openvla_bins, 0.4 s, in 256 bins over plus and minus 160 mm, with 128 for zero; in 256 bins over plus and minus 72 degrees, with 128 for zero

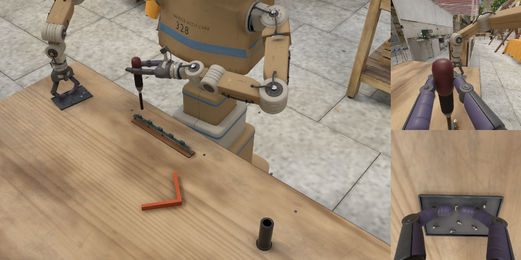R -541 -144 1927, 1 74 67, 79 -42 45, 14, tips 0 -15 130, 0 15 131. L -206 -235 1618, -89 -20 40, 43 -62 65, 15, tips 0 -7 151, 0 -38 157. Base. Camera 1178, -1 -74 -67

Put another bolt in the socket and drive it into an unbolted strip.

128 128 128 128 128 128 4 128 133 128 128 124 128 128 128 128 128 128 128 0 128 128 128 128 128 128 128 128 128
